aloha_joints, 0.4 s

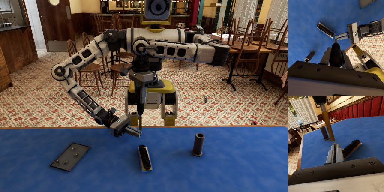R joints 41 56 -102 103 -124 -34 -11, 361 -90 71, 50 86 -12, 86 -50 -1, 4. L joints 90 0 -84 91 90 -96 -149, 366 -82 255, 0 0 -100, -86 -50 0, 31. Torso joints 439. Base. Camera 1024 -98 588, -90 4 -44, 4 100 2
[1.568, 0.008, -1.465, 1.586, 1.568, -1.676, -2.609, 0.28, 0.711, 0.985, -1.775, 1.791, -2.167, -0.587, -0.184, 0.03, 0.439, 0.000, 0.000, 0.000]

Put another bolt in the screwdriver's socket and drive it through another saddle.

[1.555, 0.001, -1.477, 1.576, 1.553, -1.664, -2.613, 0.00, 0.711, 0.985, -1.775, 1.791, -2.167, -0.587, -0.184, 0.05, 0.439, 0.000, 0.000, 0.000]
